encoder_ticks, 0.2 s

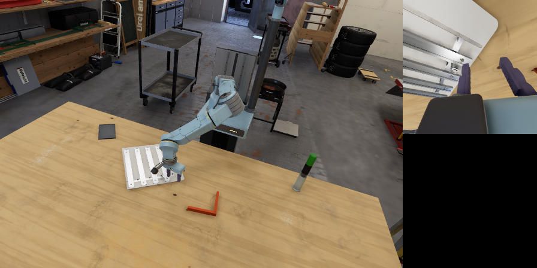R joints -22 74 -53 91 55 67 113, 620 -76 807, 1 6 -100, 17 98 6, 50. Torso joints 575. Base. Camera 1406 257 1691, -79 -20 -58, -33 93 12
1797,2889,1446,3079,2674,2807,3337,50,575,0,0,2048

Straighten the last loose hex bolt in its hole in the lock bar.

1798,2890,1446,3078,2675,2806,3335,50,576,0,0,2048
